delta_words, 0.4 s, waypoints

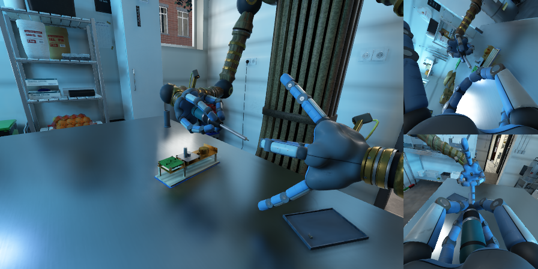R 42 138 542, 60 20 -78, -70 59 -39, 24, tips 0 -21 178, 21 2 178, -2 23 178, -22 -1 177. L 156 153 406, -58 12 81, 81 24 54, 0, tips 0 8 163, 146 0 157, 0 -9 164, -146 0 157. Base. Camera 345, 0 32 95, 100 -1 0

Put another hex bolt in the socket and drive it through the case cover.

R left 16 up 5 away 6 tipaway 6 ccw 4 tipleft 17 close 15t503528481i460499470m502461471r536501474 L right 7 down 11 near 7 tipnear 15 cw 2 tipleft 8t500491491i495500504m500515486r505500504 B500500500
